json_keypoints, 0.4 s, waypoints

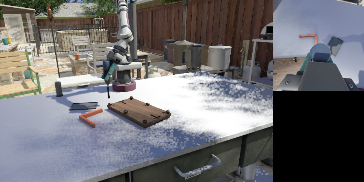R 327 -217 183, 9 -57 -82, -99 -15 0, 34. Camera 1343 -471 444, -88 37 -31, 40 92 -3
{"arm": {"points": [317.1, -149.2, 281.5, 354.0, -213.3, 183.3, 300.9, -221.2, 183.2]}}

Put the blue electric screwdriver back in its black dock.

{"arm": {"points": [270.9, -190.0, 321.5, 280.3, -259.5, 223.5, 260.3, -259.2, 223.5]}}
